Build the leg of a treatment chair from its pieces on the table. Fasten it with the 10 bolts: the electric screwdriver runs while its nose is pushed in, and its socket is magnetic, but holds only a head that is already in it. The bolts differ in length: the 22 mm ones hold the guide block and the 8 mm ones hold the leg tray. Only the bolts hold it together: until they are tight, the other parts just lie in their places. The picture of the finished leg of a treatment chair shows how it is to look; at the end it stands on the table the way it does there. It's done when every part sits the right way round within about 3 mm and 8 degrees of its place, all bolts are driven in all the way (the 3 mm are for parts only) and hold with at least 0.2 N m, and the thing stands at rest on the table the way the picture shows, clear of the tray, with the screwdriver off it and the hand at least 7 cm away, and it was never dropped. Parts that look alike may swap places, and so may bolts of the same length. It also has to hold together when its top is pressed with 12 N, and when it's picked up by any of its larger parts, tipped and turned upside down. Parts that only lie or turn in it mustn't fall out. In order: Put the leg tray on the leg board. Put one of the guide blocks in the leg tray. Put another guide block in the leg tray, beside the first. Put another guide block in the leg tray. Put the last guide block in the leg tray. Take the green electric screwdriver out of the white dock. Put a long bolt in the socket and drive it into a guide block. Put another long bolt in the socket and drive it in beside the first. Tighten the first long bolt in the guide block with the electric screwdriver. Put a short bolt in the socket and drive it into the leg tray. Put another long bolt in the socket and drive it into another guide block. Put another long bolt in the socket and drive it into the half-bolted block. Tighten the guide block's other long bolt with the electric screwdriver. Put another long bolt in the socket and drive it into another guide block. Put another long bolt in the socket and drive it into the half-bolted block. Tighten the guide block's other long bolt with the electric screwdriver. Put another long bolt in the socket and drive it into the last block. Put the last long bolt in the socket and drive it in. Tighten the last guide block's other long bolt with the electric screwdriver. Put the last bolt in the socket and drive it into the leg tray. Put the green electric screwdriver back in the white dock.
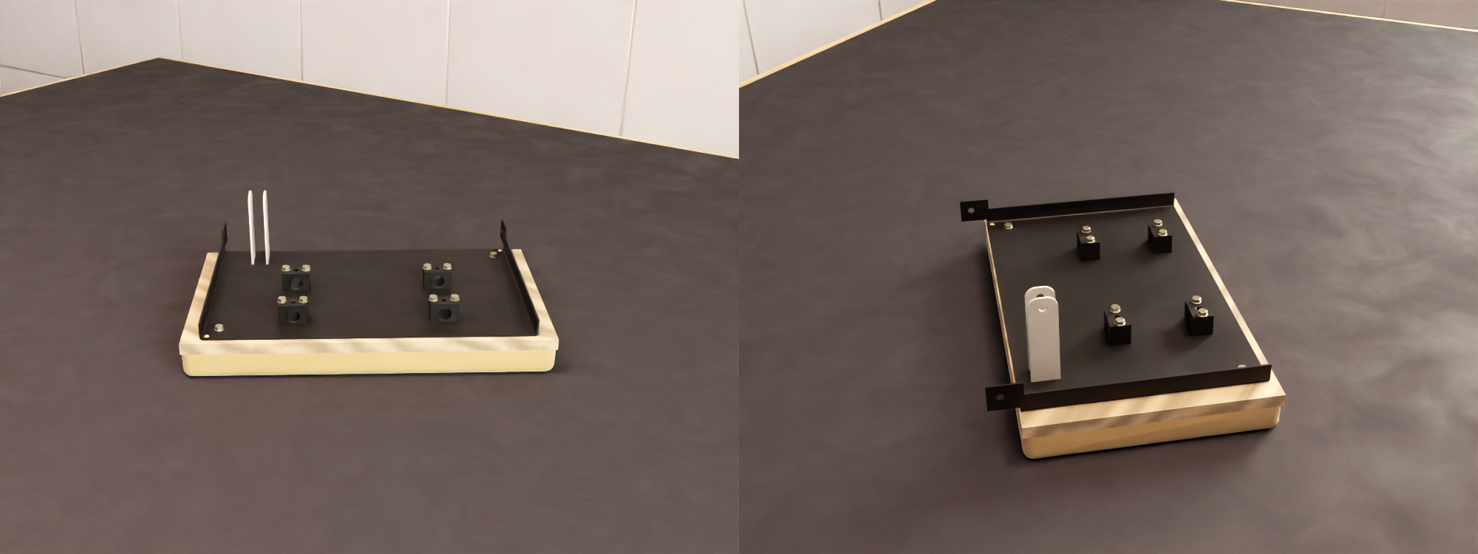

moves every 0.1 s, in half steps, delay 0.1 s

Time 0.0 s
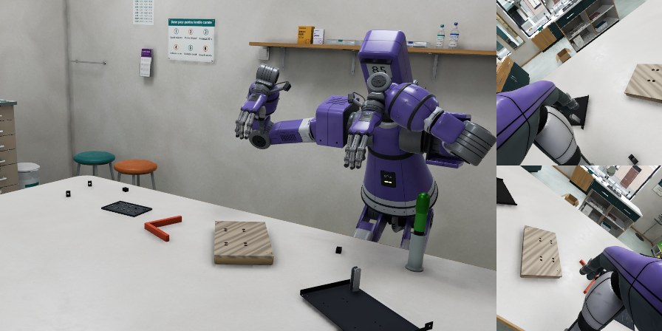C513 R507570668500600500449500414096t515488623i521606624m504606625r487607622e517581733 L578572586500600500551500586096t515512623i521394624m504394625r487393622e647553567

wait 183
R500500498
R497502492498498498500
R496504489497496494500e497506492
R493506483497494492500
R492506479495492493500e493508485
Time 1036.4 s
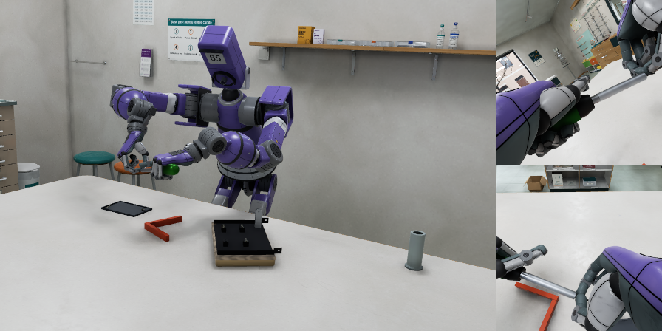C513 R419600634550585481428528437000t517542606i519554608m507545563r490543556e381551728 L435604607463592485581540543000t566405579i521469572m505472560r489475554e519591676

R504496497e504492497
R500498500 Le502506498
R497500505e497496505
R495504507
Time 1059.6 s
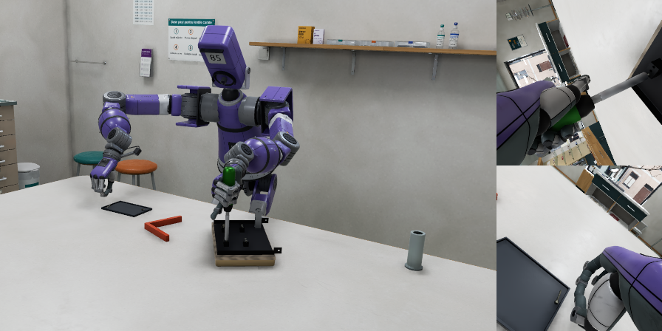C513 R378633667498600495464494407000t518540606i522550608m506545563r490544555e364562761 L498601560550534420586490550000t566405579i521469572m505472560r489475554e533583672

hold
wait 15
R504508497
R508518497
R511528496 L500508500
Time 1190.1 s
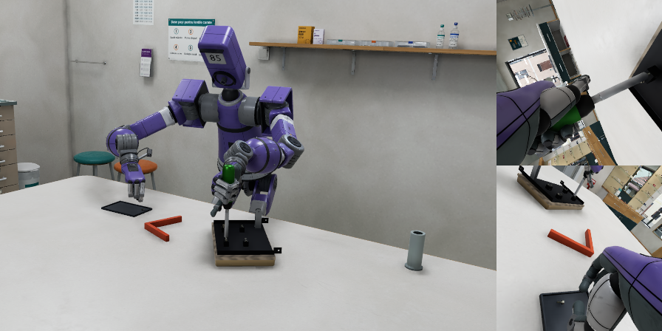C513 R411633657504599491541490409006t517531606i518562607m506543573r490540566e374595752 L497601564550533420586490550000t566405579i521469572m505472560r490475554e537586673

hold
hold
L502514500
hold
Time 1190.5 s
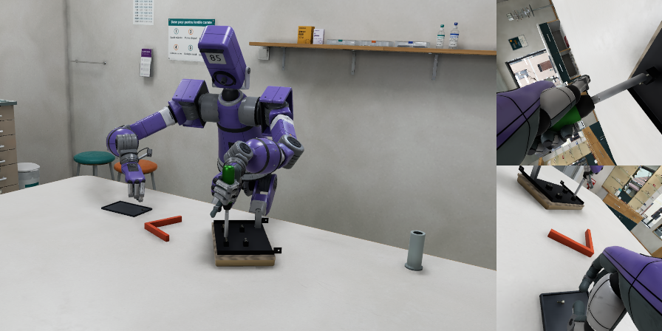C513 R411633657504599491541490409006t517531606i518562607m506543573r490540566e374595752 L497601564550533420586490550000t566405579i521469572m505472560r489475554e537586673

L500514500
L500514500
hold
L500514500
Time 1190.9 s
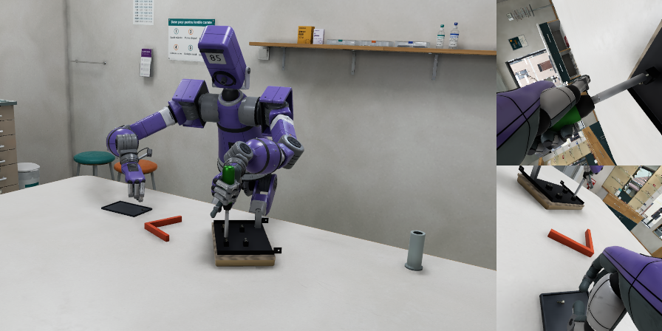C513 R411633657504599491541490409006t517531606i518562607m506543573r490540566e374595752 L497601564550533420586490550000t566405579i521469572m505472560r489475554e537586673

hold
hold
hold
hold
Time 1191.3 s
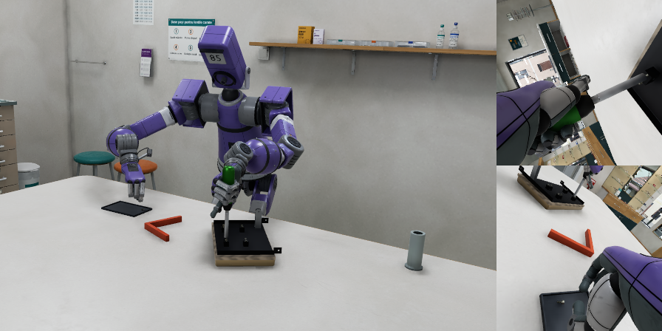C513 R411633657504599491541490409006t517531606i518562607m506543573r490540566e374595752 L497601564550533420586490550000t566405579i521469572m505472560r489475554e537586673

L500514500e487526508
hold
hold
hold
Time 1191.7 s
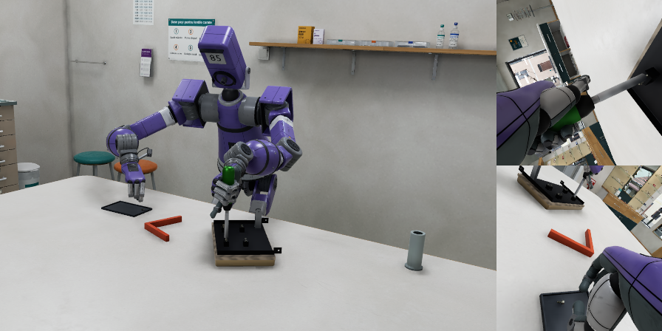C513 R411633657504599491541490409006t517531606i518562607m506543573r490540566e374595752 L497601564550533420586490550000t566405579i521469572m505472560r489475554e536589674

hold
hold
L500514500
hold
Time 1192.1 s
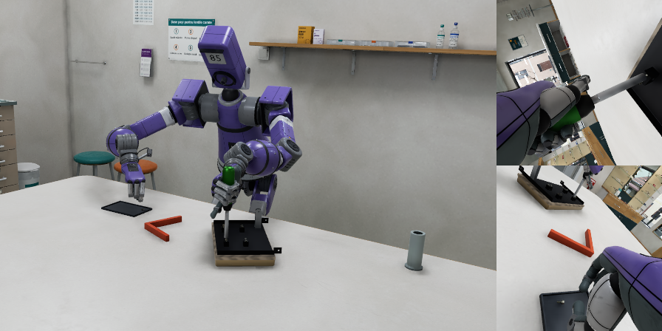C513 R411633657504599491541490409006t517531606i518562607m506543573r490540566e374595752 L497602564550533420586490550000t566405579i521469572m505472560r489475554e536589674

hold
L500514500
hold
hold
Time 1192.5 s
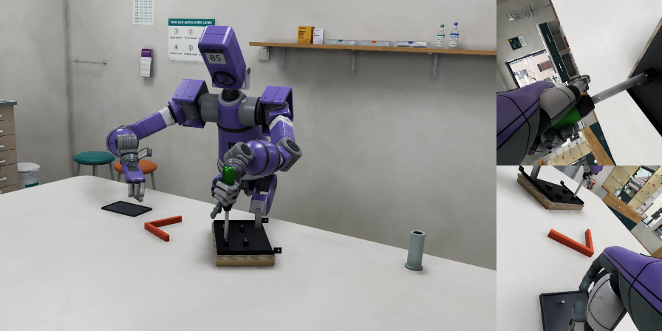C513 R411633657504599491541490409006t517531606i518562607m506543573r490540566e374595752 L497602564550533420586490550000t566405579i521469572m505472560r489475554e536589674

hold
L500514500
hold
hold
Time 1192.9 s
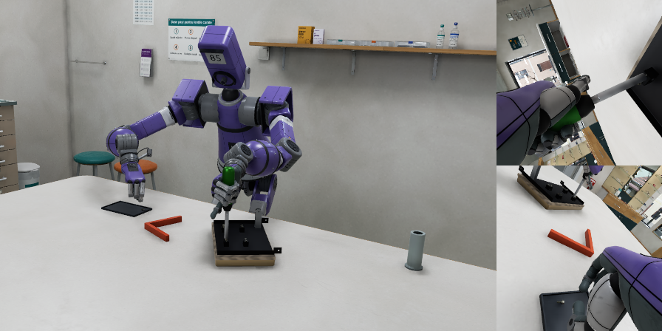C513 R411633657504599491541490409006t517531606i518562607m506543573r490540566e374595752 L497602564550533420586490550000t566405579i521469572m505472560r489475554e535589674

L500514500
hold
hold
L500514500
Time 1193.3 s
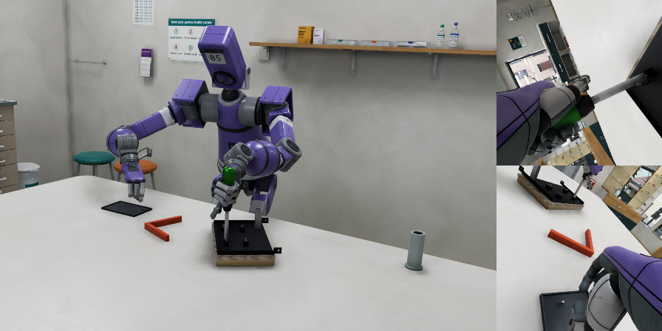C513 R411633657504599491541490409006t517531606i518562607m506543573r490540566e374595752 L497602564550533420586490550000t566405579i521469572m505472560r489475554e535589674

hold
hold
L500514500
hold
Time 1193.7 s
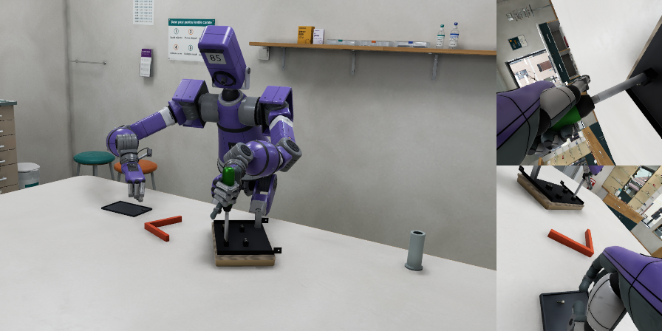C513 R411633657504599491541490409006t517531606i518562607m506543573r490540566e374595752 L497602564550533420586490550000t566405579i521469572m505472560r489475554e535589674

hold
L500514502
hold
L500514500
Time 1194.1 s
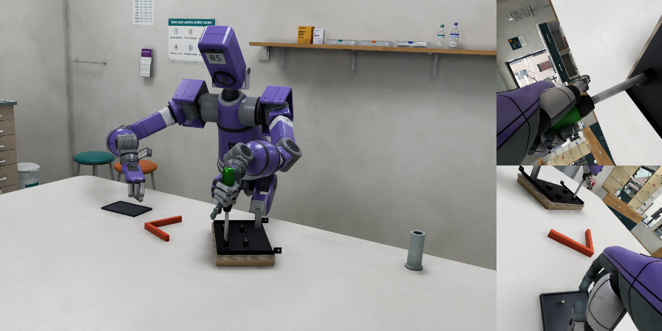C513 R411633657504599491541490409006t517531606i518562607m506543573r490540566e374595752 L497602564550533420586490550000t566405579i521469572m505472560r489475554e536589674

hold
hold
hold
hold
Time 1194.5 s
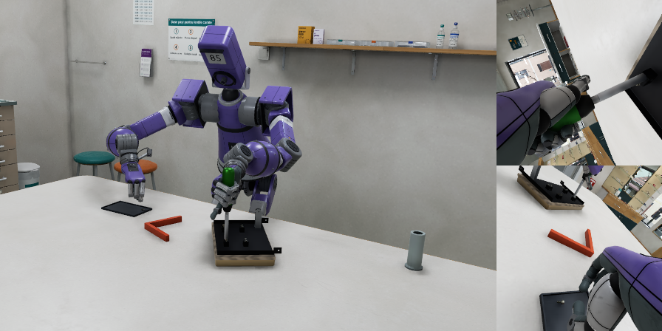C513 R411633657504599491541490409006t517531606i518562607m506543573r490540566e374595752 L497602564550533420586490550000t566405579i521469572m505472560r489475554e535589674

L500514500
hold
hold
R502508500
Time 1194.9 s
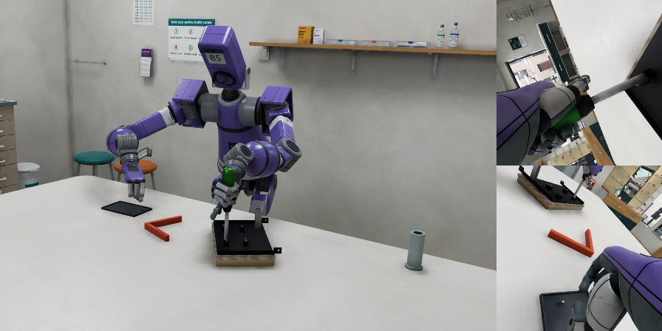C513 R411633657504599491541490409006t517531606i518562607m506543573r490540566e374595752 L497603564550533420586490550000t565405579i521469572m505472560r489475553e535589674

R506516501
R511526504500498500500
R513530506
R509528505 L500514502
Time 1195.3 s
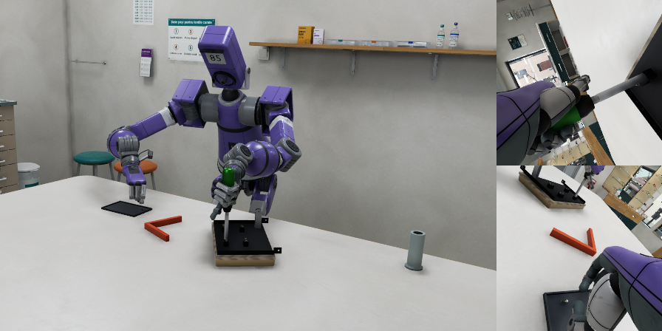C513 R412635657504599491541490409006t517531606i518562607m506543573r490540566e374596753 L497603564550533420586490550000t565405579i521469572m505472560r489475553e535589674

R504520499
R502512498
L500514500
R500502500
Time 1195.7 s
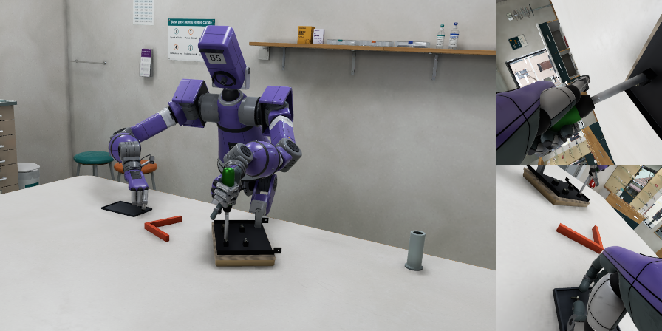C513 R413640658504599491542490410006t517531606i518562607m506543573r490540566e375598753 L497603564550533420586491550000t565405579i521469572m505472560r489475553e535589674

hold
hold
hold
hold
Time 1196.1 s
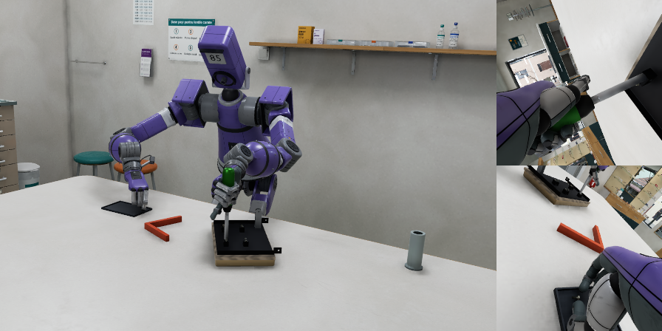C513 R413640658504599491542490410006t517531606i518562607m506543573r490540566e375598754 L497603564550533420586491550000t565405579i521469572m505472560r489475553e535589674

hold
hold
R500502498
R500506498
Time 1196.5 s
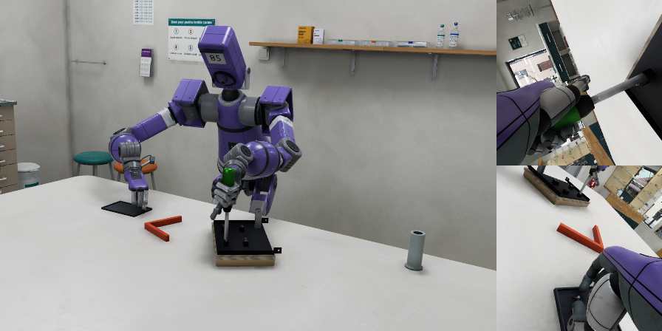C513 R413640658504599491542490410006t517531606i518562607m506543573r490540566e375598754 L497603564550534420586491550000t565405579i521469572m505472560r489475553e535589674

R500508498
hold
R500506500
R499506504
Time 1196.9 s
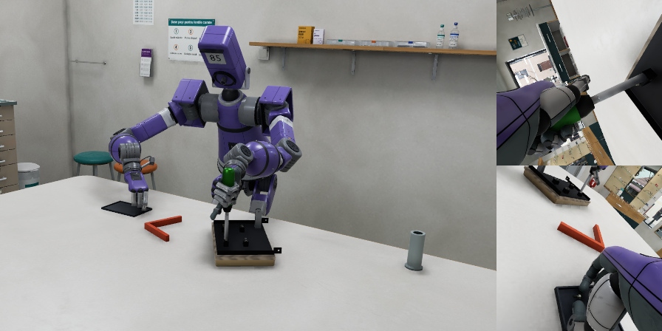C513 R413641658504599491542490410006t517531606i518562607m506543573r490540566e375599754 L497603564550534420586491550000t565405579i521469572m505472560r489475553e535589674

R495508507
R495510507i500500501
R495510509
R496506511t501498501
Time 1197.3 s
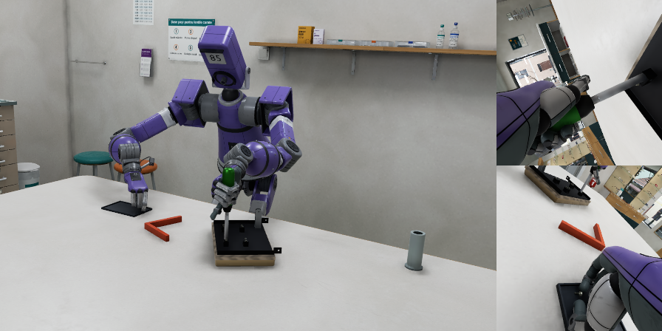C513 R412641659504599490542490410005t517533605i518562608m506543573r490540566e375599755 L497603564550534420586491550000t565405579i521469572m505472560r489475554e535589674

R496506511m500500501
Rt502495502
Rt502495503
Rt503494503
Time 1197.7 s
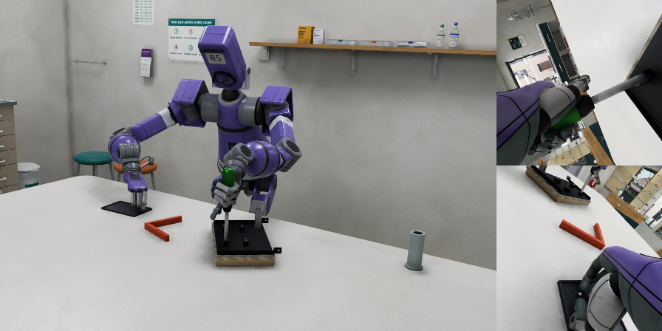C513 R412641660504599491542490410003t516535605i518563608m506543574r490540566e374598756 L497603564550534420586491550000t565405579i521469572m505472560r489475553e535589674

Rt503493503
Re514526508
Rt503493502
Rt503493502
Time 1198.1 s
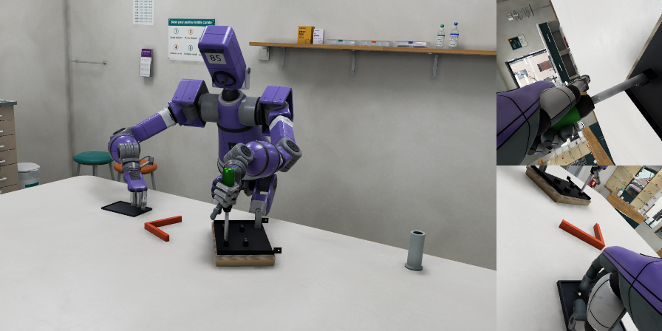C513 R412641660504599491542490410005t516533606i518562608m506543574r490540566e376601756 L497603564550534420586491550000t565405579i521469572m505472560r489475554e535589674

hold
Rt504493502 L500510500
Rt504494501 L500504502
L500500502
L500496502
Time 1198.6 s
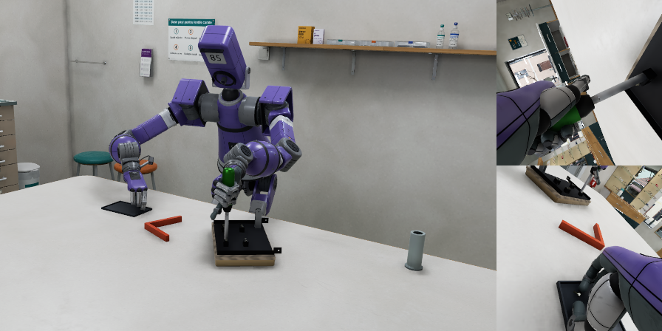C513 R412641660504599491542490410007t517531606i518562608m506543574r490540566e376601756 L497602564550534420586490550000t565405579i521469572m505472560r489475554e536589674

hold
L500500500
L498504500
L498510500
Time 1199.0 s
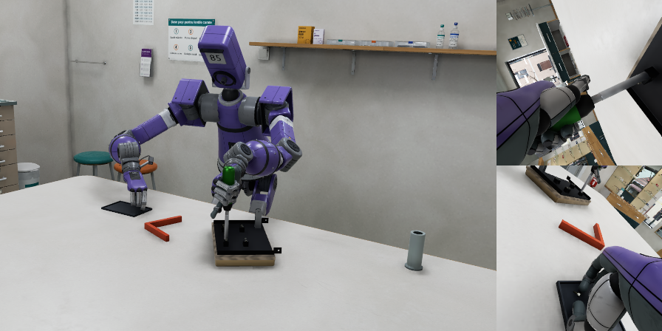C513 R412641660504600491542490410007t517531606i518562608m506543574r490540566e376601756 L497602564550533420586490550000t565405579i521469572m505472560r490475554e536589674

Rt504494501 L498514500
L498516500
L498516500
Rt502497500
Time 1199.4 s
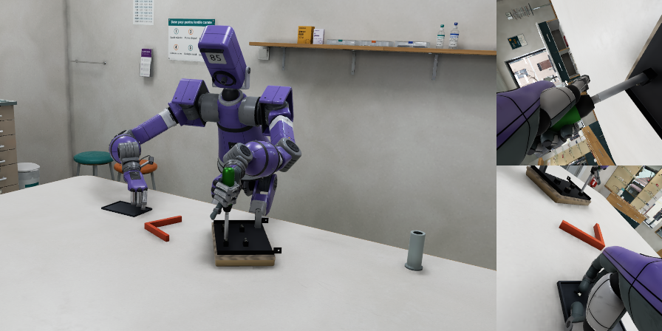C513 R412641661504600491542490410010t519528605i518562608m506543574r490540566e376601756 L497603564550533420586490550000t566405579i521469572m505472560r489475553e535589674

Rt501497500
Rt501498500
Rt500497501
Rt500498501
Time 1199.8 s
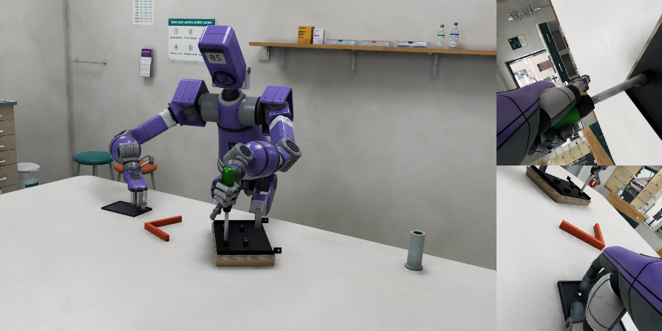C513 R412641661504600491542490410010t519528604i518562608m506543574r490540566e376601756 L497603564550533420586490550000t566405579i521469572m505472560r489475553e535589674

Rt500496502
Rt500497501
R498512502t500496502
Rt499497501
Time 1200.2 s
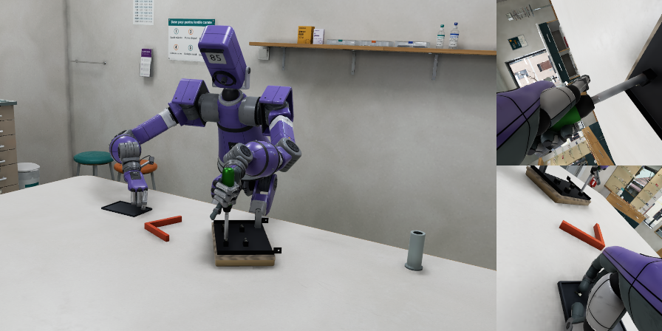C513 R412641661504600491542490410010t518527604i518562608m506543574r490540566e376601756 L497603564550533420586490550000t566405579i521469572m505472560r489475553e535589674

Rt499496502
Rt499496501 L500508500
Rt499495502 L500500500
Rt499497501 L500494500
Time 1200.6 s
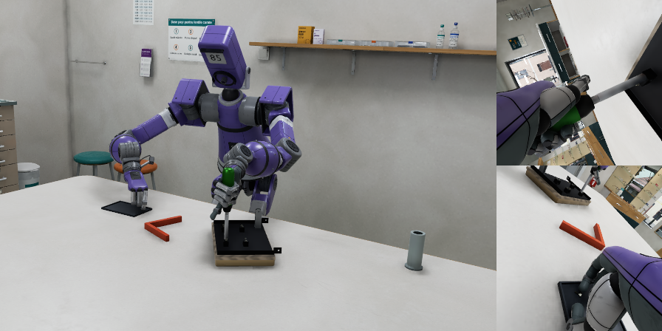C513 R412641661504600491542490410011t518526604i518562608m506543574r490540566e376601756 L497602564550533420586490550000t565405579i521469572m505472560r489475553e535589674

Rt499497501 L500492502
Rt499497501 L498494500
L498494498
Rt498496501
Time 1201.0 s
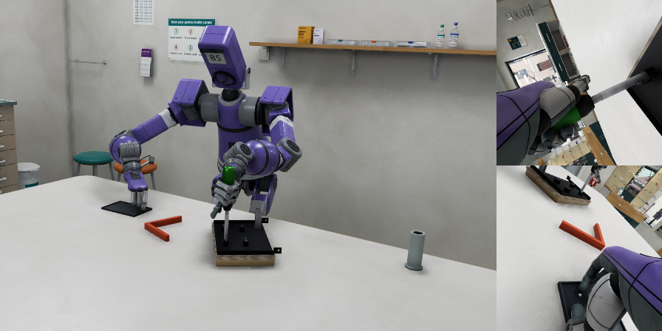C513 R412641660504600491542490410012t518526604i518562608m506543574r490540566e376601756 L497601564551533420586490550000t566405579i521469572m505472560r490475554e535589674

L500494500
hold
L500494502
hold
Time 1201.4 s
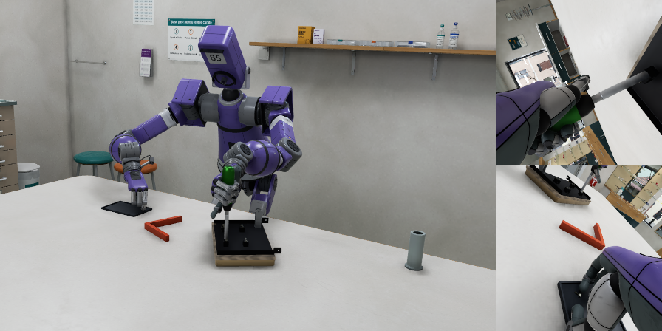C513 R412641660504600491542490410013t517525604i518562608m506543574r490540566e376601756 L497601564550533420586490550000t566405579i521469572m505472560r490475554e536589674

hold
L498492500
L498490500
L498490500
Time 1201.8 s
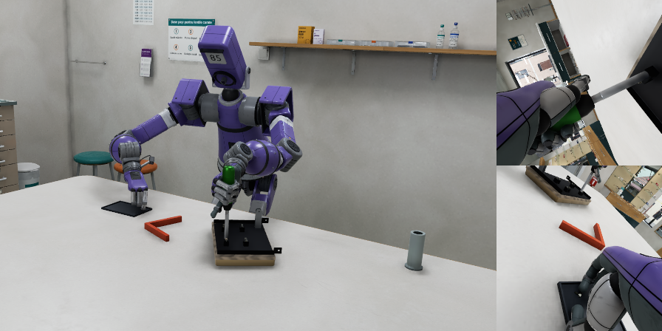C513 R412641660504600491542490410013t517525604i518562608m506543574r490540566e376601756 L497600564550532420586490550000t566405579i521469572m505472560r490475554e536588674

L500500500
hold
hold
hold
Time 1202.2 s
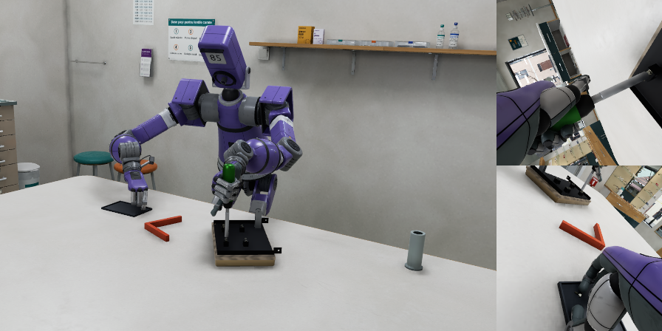C513 R412641660504600491542490410013t517525604i518562608m506543574r490540566e376601756 L498600564550533420586490550000t566405579i521469572m505472560r490475554e536588674

hold
hold
Rt500497502
hold
